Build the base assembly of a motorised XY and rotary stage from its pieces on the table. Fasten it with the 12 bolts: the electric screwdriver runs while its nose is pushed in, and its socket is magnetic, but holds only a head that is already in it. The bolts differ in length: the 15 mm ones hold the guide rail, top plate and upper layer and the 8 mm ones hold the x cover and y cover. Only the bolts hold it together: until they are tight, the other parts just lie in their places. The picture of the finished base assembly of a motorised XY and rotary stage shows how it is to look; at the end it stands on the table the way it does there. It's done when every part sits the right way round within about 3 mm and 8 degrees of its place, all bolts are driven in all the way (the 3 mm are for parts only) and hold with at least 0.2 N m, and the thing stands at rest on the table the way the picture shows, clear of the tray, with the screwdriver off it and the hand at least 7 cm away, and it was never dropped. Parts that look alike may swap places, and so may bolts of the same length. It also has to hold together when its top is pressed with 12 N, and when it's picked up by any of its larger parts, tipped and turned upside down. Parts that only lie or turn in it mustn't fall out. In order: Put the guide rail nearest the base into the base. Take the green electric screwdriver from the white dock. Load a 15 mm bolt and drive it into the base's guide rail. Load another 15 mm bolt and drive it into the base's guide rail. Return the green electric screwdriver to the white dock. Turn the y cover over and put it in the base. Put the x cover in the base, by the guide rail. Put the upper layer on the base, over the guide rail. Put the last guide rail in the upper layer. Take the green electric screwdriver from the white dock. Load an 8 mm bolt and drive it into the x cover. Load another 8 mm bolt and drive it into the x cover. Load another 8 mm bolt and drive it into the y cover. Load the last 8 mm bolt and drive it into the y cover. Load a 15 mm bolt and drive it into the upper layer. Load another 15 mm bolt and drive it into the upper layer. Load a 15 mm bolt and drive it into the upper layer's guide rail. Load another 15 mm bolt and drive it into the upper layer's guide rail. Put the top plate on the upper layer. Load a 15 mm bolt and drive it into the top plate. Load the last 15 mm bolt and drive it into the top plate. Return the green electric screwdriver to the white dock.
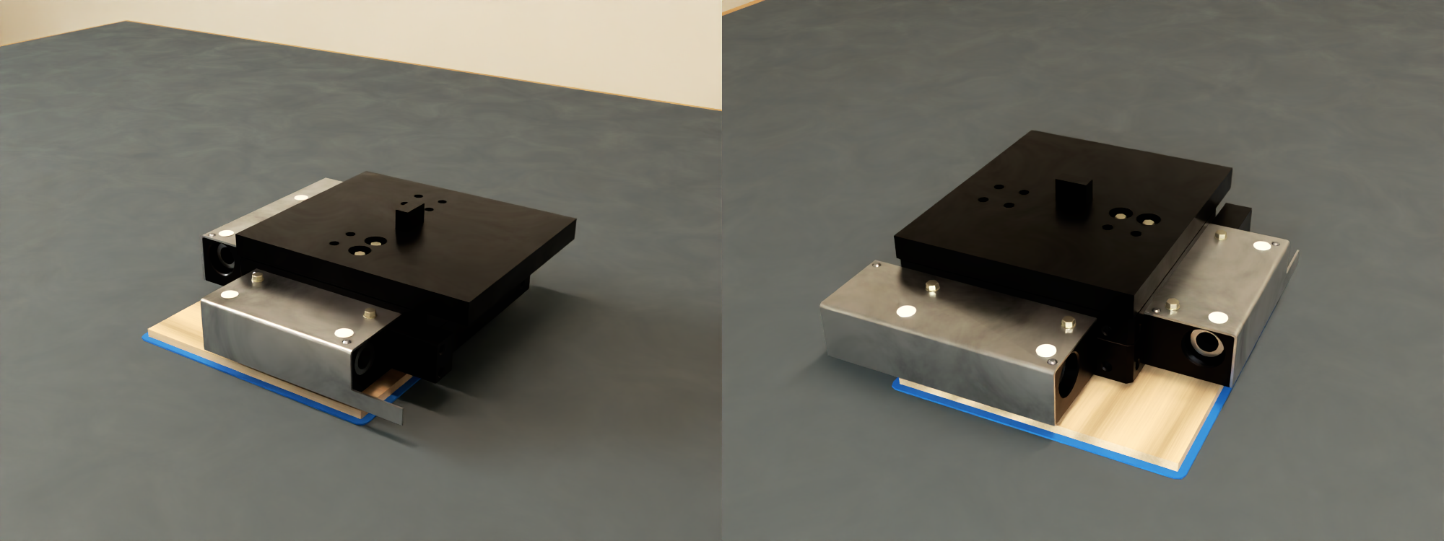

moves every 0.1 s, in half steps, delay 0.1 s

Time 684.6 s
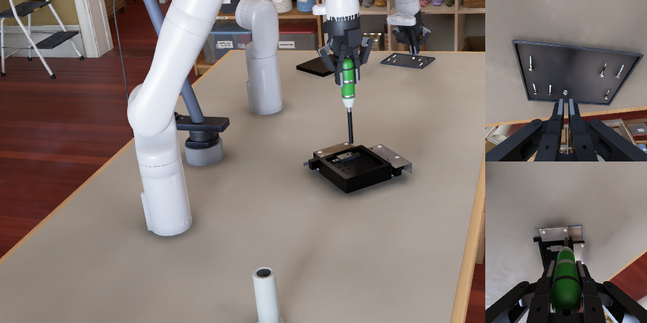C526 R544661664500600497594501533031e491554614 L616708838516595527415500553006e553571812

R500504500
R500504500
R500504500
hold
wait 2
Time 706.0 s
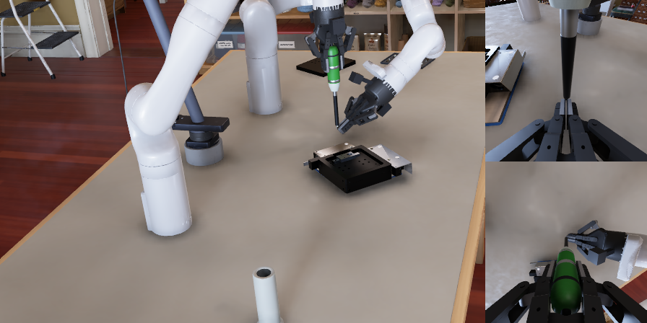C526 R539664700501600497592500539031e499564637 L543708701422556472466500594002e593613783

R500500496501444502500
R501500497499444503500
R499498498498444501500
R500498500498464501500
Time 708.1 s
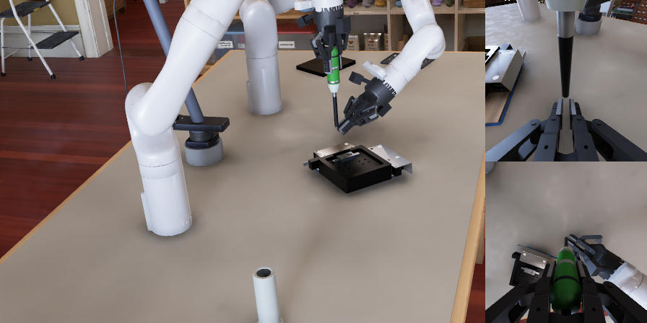C526 R539665699501600497568501574031e502565634 L543708700422556472466500594010e593614783

hold
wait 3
R501492502
R501480502
R500464500
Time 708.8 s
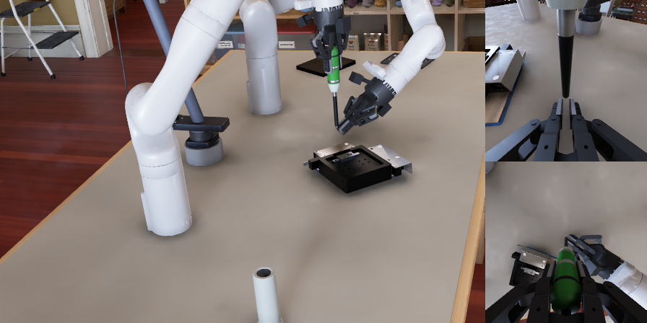C526 R539664699501600497568501574031e501565634 L543708700422556472466500594010e593614783

R499452498
R499448498
R497452499
R496466501
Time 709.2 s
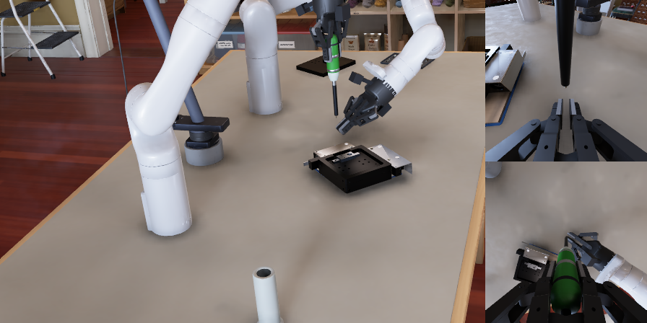C526 R539655699501600498568501574031e499563633 L543708700422556472466500594010e593614783

R499478503
hold
hold
hold
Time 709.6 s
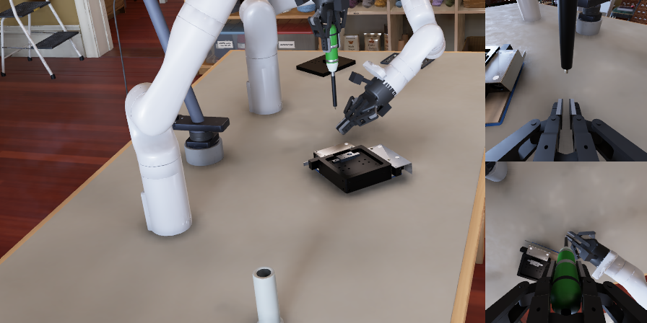C526 R539650699501600498568501574031e498562633 L543708700422556472466500594010e593614783

hold
hold
hold
hold
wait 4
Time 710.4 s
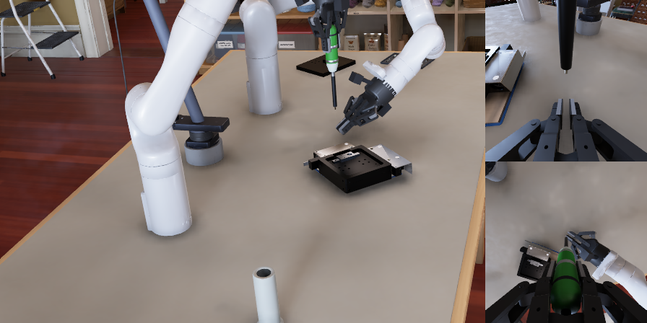C526 R539651699501600497568501574031e498562633 L543708700422556472466500594010e593614783

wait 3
R500496500 L501498502
R500492494500502500500 L508494505
R497486486500504500500 L518490508
R494484466500510500500 L529482515507496502500
R485486444500518500500 L534470521516490502500
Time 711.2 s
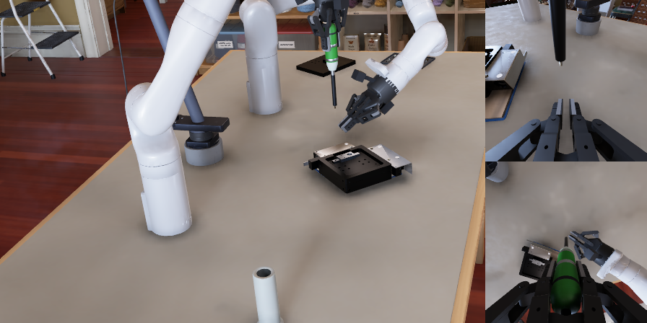C526 R538649697501600497569501572031e498561632 L545706702422556471466500594010e592613784

R480492420500526500500 L542464531524482502500
R475500407500530500500 L541464540532474505500
R472508399500532500500 L541472553539468507500
R472512397500532500500 L540482560543464505500
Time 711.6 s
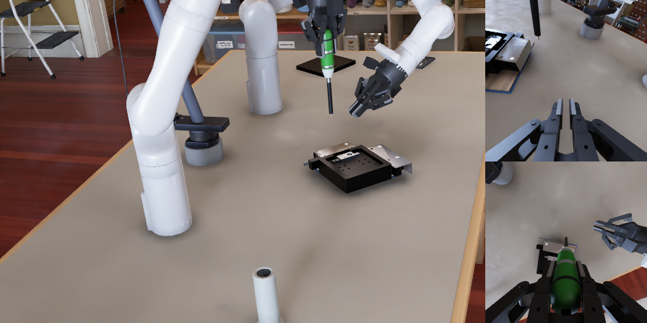C526 R533649678501600497583501556031e486552618 L555699710426560471450478584010e587600787

R473516401500530500500 L538490567543464505500
R477524410498528501500 L537496569541464506500
R481528428498524501500 L540498571541462506500
R487532449498516501500 L540498571541460506500
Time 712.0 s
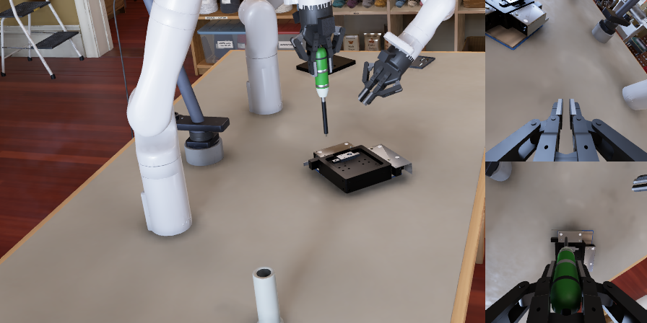C526 R529653661501600497592501540031e477547611 L562698723430566471434456561010e582592789

R493530471500510500500 L538500571541460506500
R498524488 L538502571539460507500
R501514497 L537502569538460505500
R501506502 L539500573538460505500
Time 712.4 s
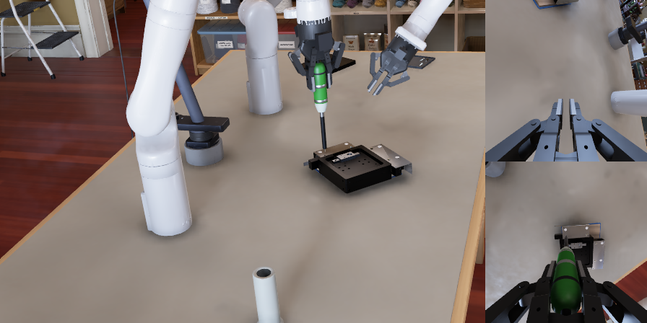C526 R527659656500600497594501533031e475546609 L571698739437572471423439519010e575583791

R501502502 L538496571536458505500
L535496570534456506500
L537496569534456504500
L535498570534456506500
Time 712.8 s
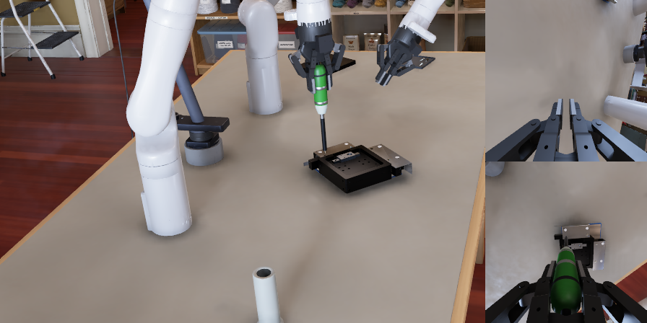C526 R527660656500600497594501534031e475546609 L578697752442576470425436484010e572580792

L538498571534456506500
L536498572532456505500
L536498572532454505500
L536498572530452506500
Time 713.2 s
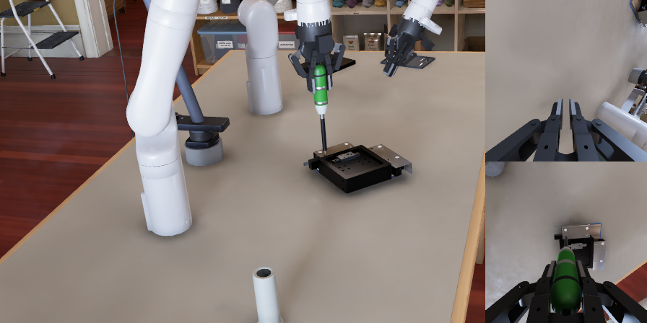C526 R527660656500600497594501534031e475546609 L586696769449581471442443442010e570577793

L536500567530452506500
L540500571527452505500
L540498570527452505500
L539496573526452505500
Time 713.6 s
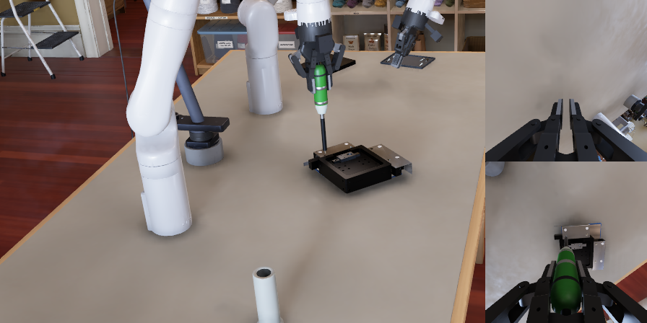C526 R527660656501600497594501534031e475546609 L594696784456585471470456416010e570578794

L539496569526452505500
L537496569526450505500
L539496569524450506500
L537496569521448505500
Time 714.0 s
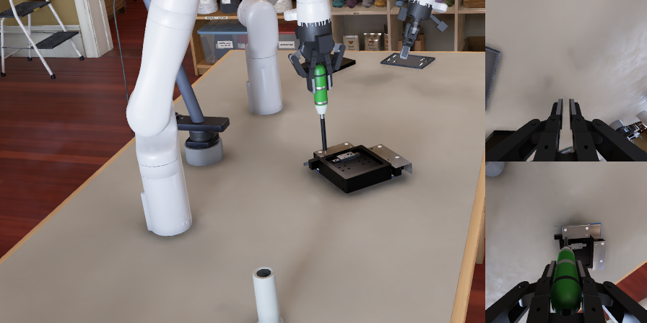C526 R527660656501600497594501534031e475546609 L602695799463588472504471404010e572581796

L538498571521448505500
L536498572521448505500
L537498569519448506500
L536500572517448504500
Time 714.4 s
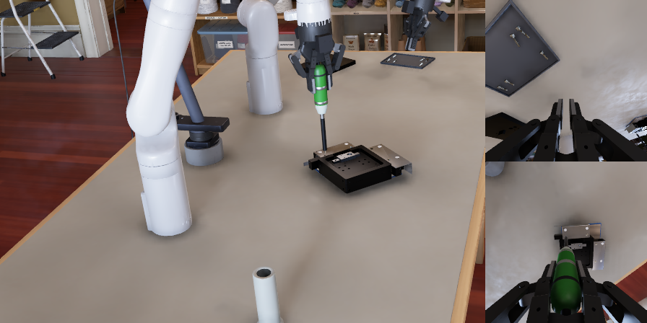C526 R527660656501600497594500534031e475546609 L609694812469591472537484408010e573584799

L534508566517448504500
L532518563517448504500
L528530551514454503500
L522538541510464503500
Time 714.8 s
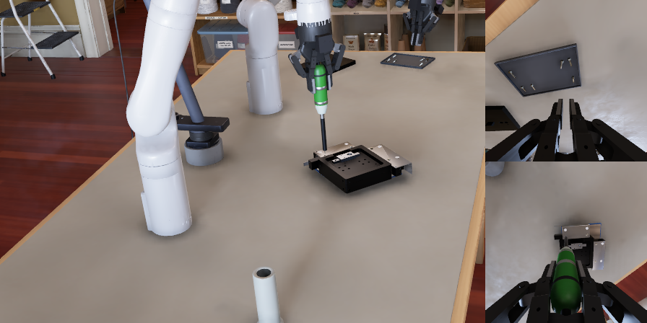C526 R527660656501600497594500534031e475546609 L616697825476593473568496427010e576591804

L517540528507474502500
L508540516504486500500
L505534507
L501528502
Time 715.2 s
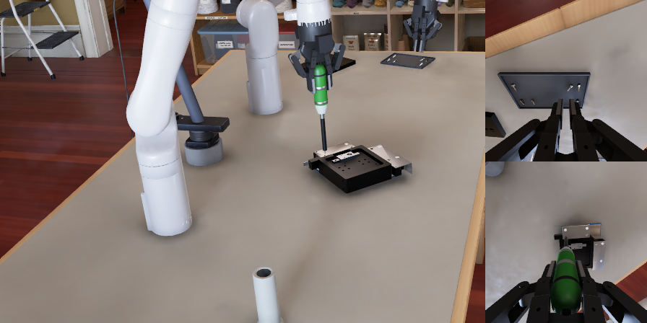C526 R527660656501600497594501534031e475546609 L619704830479594473579500439010e578598808

L500518500
L500508500
L502502499
hold
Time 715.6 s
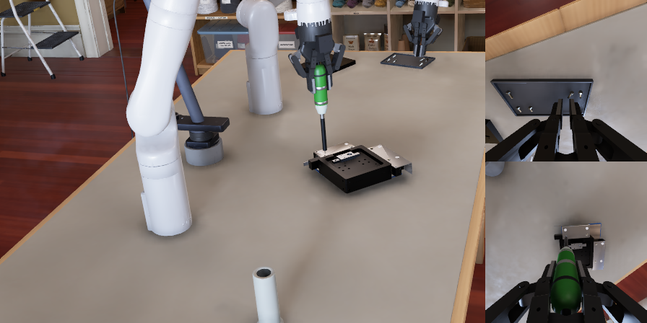C526 R527660656501600497594501534031e475546609 L619708831479594473579500439010e579600808

hold
hold
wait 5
R501500502
R500504504
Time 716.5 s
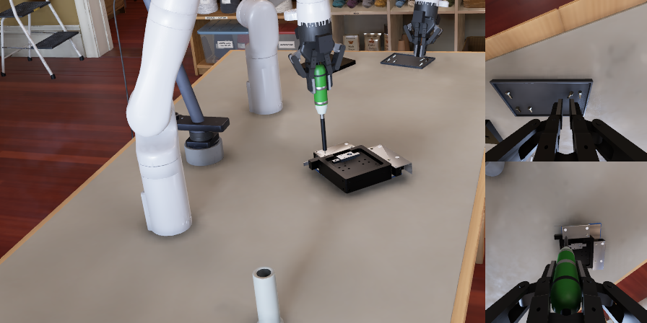C526 R527660656501600497594500534031e476546609 L619708831479594473579500439010e579600808

R499506503
R498506501
R500504500
R500504500
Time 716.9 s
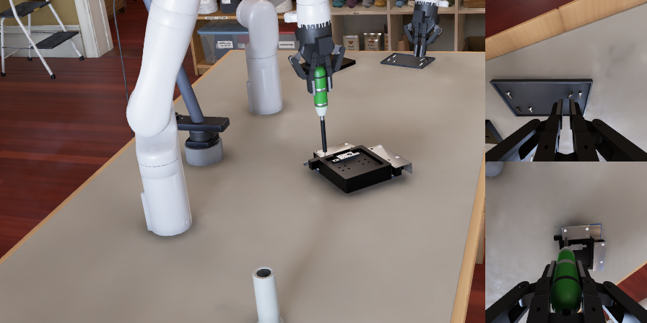C526 R527661656501600497594501534031e476546609 L619708831479594473579500439010e579600808

R500504500
R500504500
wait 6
R500498500
R499494498
R497492499
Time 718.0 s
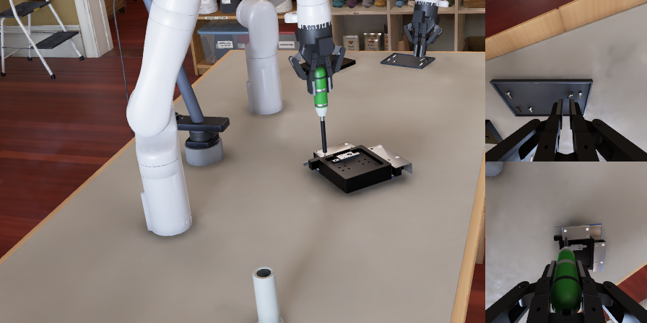C526 R527661656500600497594501534031e476547609 L619708831479594473579500439010e579600808

R498494501
hold
R500502500
R500504500
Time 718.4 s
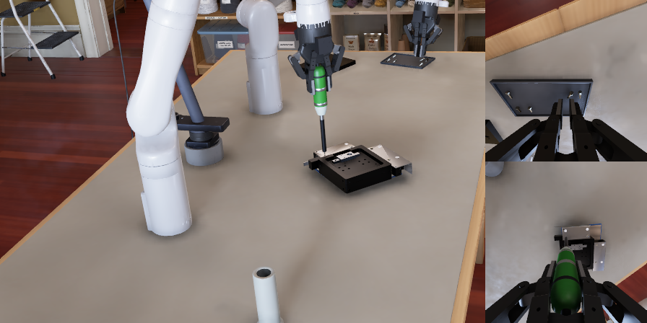C526 R527661656501600497594501534031e476546609 L619708831479594473579500439010e579600808

R499504498
R498502501
R498502501
hold
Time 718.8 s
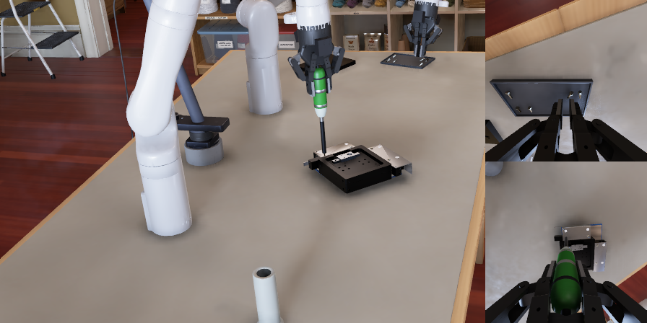C526 R527662656500600497594501534031e476546609 L619708831479594473579500439010e579600808

hold
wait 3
R500502500
R500508500
R500514500
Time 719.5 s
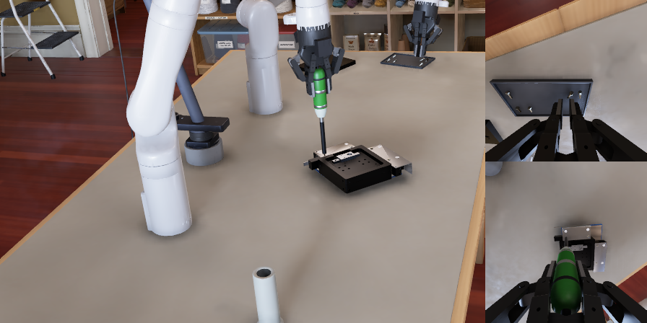C526 R527663656501600497594500534031e477547609 L619708831479594473579500439010e579600808

R500514500
R500516500
hold
hold
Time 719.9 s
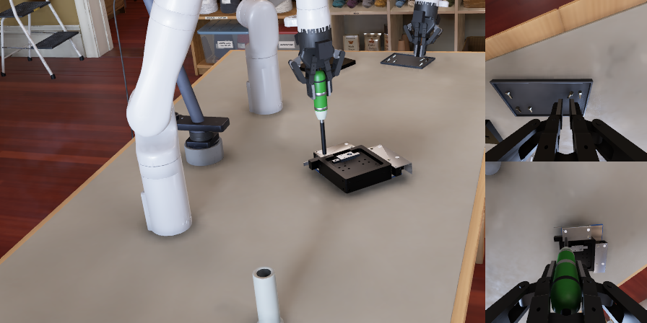C526 R527664656500600497594501534031e477547610 L619708831479594473579500439010e579600808

hold
hold
hold
hold
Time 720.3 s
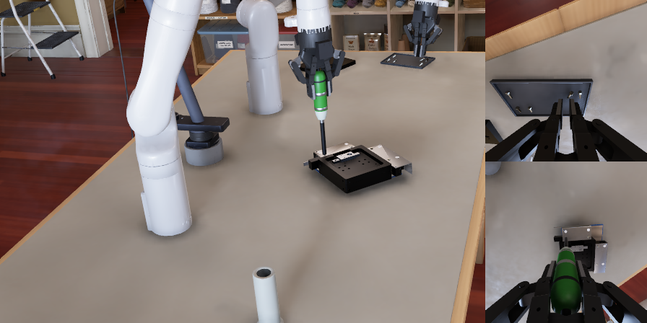C526 R527664656500600497594501534031e478547610 L619708831479594473579500439010e579600808

R499510498500500500500
hold
R499512498
hold
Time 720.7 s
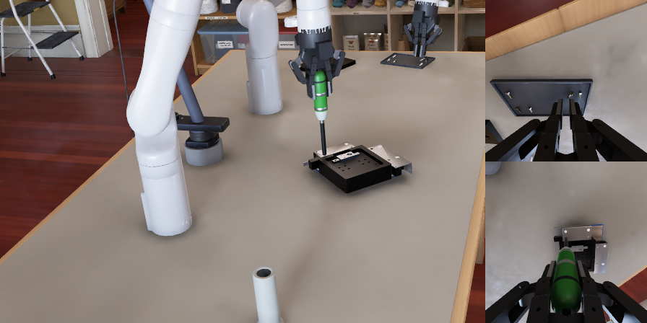C526 R527664656500600497594501534031e478547610 L619708831479594473579500439010e579600808

hold
hold
hold
hold
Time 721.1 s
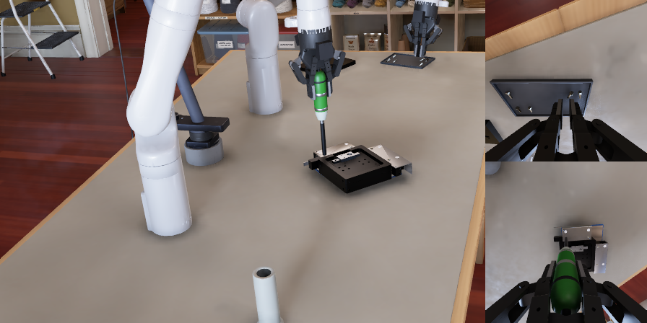C526 R527664656500600497594501534031e478547610 L619708831479594473579500439010e579600808

R497512499
hold
hold
R499512498
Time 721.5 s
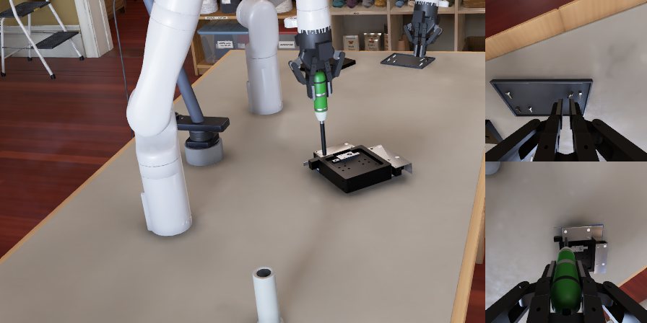C526 R527664656500600496594501534031e478547610 L619708831479594473579500439010e579600808

hold
hold
hold
hold
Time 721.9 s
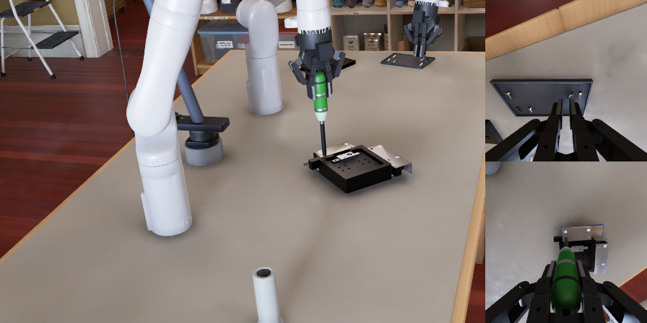C526 R527665656500600497594501534031e478547610 L619708831479594473579500439010e579600808

hold
hold
R497512499
R497514499
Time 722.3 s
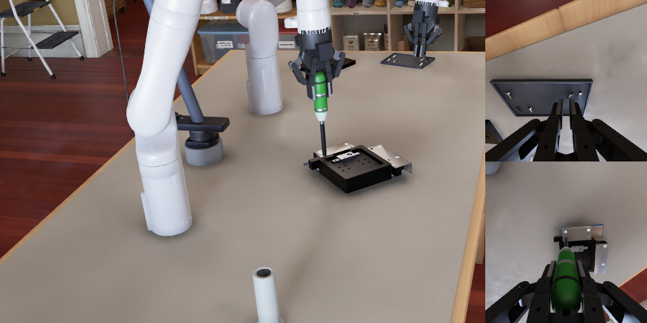C526 R527665656500600497594501534031e478547610 L619708831479594473579500439010e579600808

hold
R499516498
hold
hold
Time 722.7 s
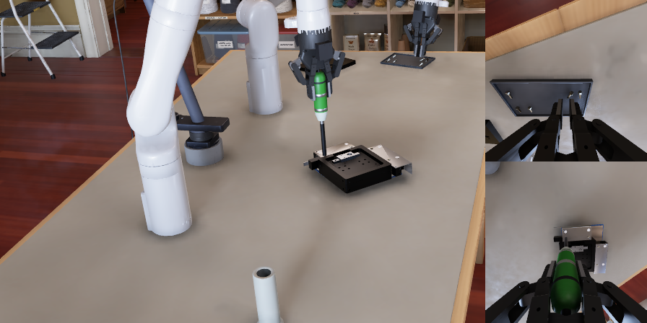C526 R527665656500600496594501534031e478547610 L619708831479594473579500439010e579600808

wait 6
R497514499 L500498500
R497512499 L500496500
R499502498 L499486498
R499488496 L497474497502500499500
R498468494 L486466492507500495500
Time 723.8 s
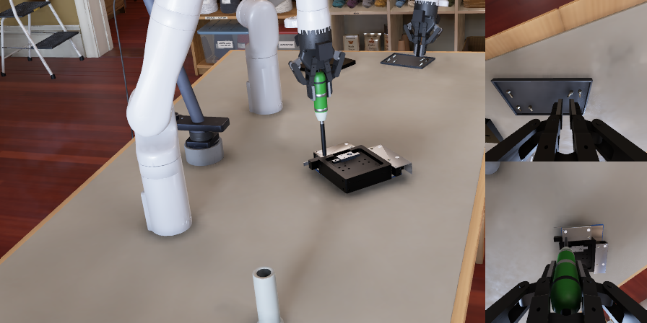C526 R527664656500600497594501534031e478547610 L619707830479594473579500439010e579600808

R495454493500502500500 L471468485513500489500
R496446489500506500500 L461476481517498487500
R493456477500510500500 L457484478518500487500
R490462469500510500500 L457492476520500486500
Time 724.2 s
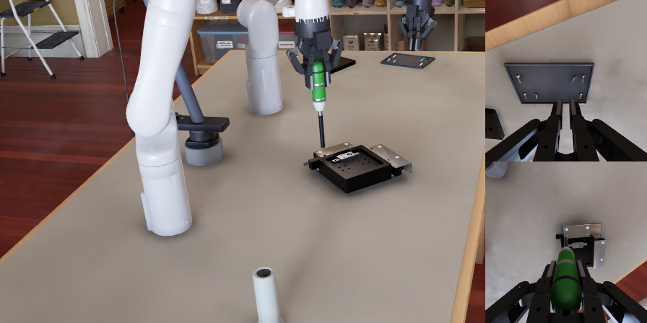C526 R526655654500600497595501531031e471544608 L613701827487597482580500440010e570580798

R486464456500514500500 L455498477520500484500e460428430
R477462438500520500500 L454506475520500484500e471442419
R467460418500526500500 L457514478518500487500
R463458407503530501500 L472516487514500492500
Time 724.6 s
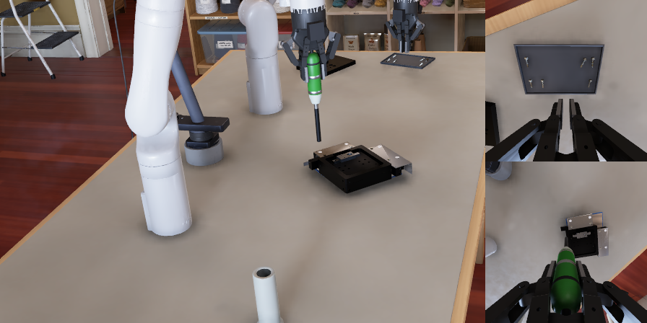C526 R522648644500600497598500520031e457541605 L604701822497600495579499439010e563568784

R462460401503530501500 L486514497507500497500
R463460396501530502500 L496512495
R462464399500530500500 L499506496500500500500
R462472401500530500500 L500502500
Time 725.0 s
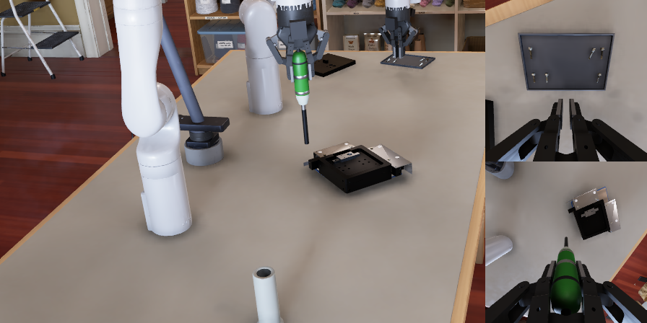C526 R514640623500600499600500498031e438539607 L601704821500600500579500439010e563567782

R464482411501526502500
R471490430501520502500
R480496454499514503500
R489498476498508501500
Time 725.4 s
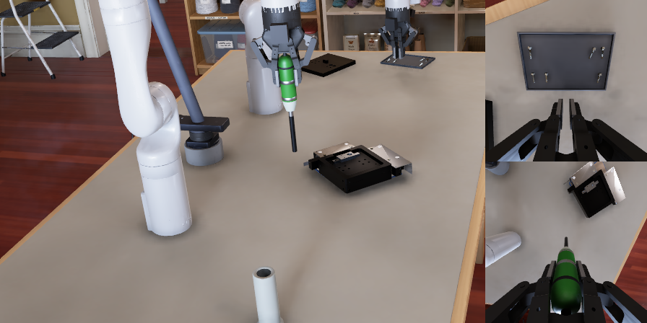C526 R508637608500600501598501483031e432539610 L601704821500600500579500439010e563567782

hold
hold
hold
hold
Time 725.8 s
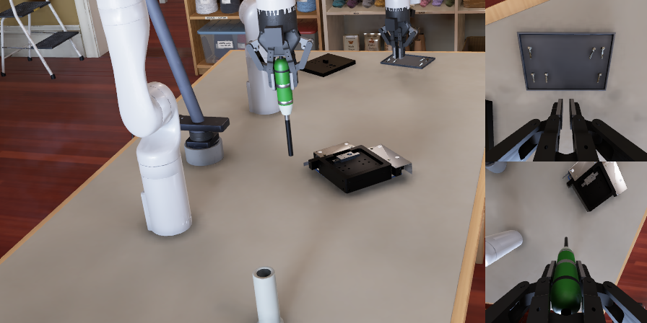C526 R506637605499600500598501479031e430539611 L601704821500600500579500439010e563567782

hold
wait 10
L500498500
L504492500499504503500
L512486504498508505500
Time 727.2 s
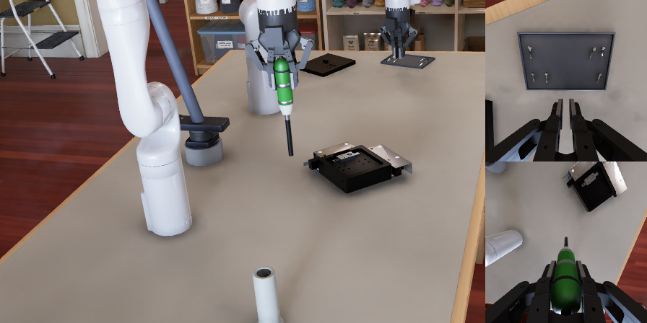C526 R507637605499600500598501479031e431539611 L601704821500600500579500439010e563567782

L525484510494518511500e516520524
L538488515489526517500e527538548
L545488522486530520500e532554563
L545496522484530521500
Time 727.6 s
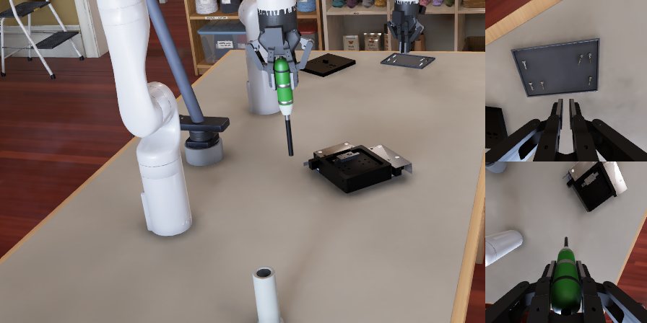C526 R507637605499600500598501479031e431539611 L607700823491599495570503428010e566570787

L542502525484528519500e544578558
L540506521485528516500
L538512520484526515500
L534520515484524515500
